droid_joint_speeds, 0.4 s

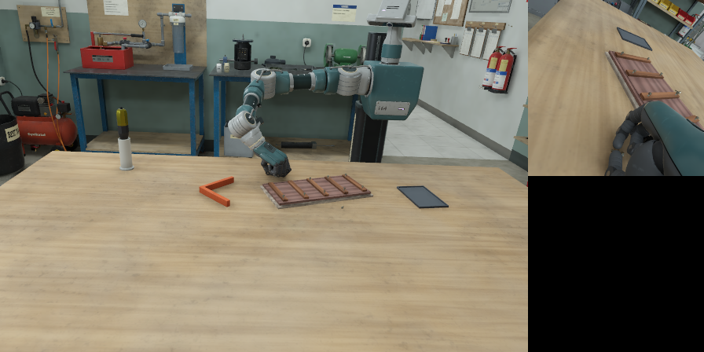R joints 70 84 -85 76 -46 77 96, 418 -447 -5, -12 12 -99, 39 92 6, 0, tips 18 37 105, 19 55 108, 7 44 69, -10 41 61, -22 40 55. Torso joints 540. Base. Camera 1684 -524 527, -92 2 -38, 1 100 4

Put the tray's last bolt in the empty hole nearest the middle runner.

[0.04, -0.02, 0.04, -0.04, -0.03, 0.07, 0.04, 0.99, 0.000, -0.005, 0.001, 0.000, 0.000, 0.000, 0.000, 0.000, 0.000, 0.000, 0.000, 0.000, 0.000, 0.000, 0.000, 0.000, 0.000, 0.000, 0.000]
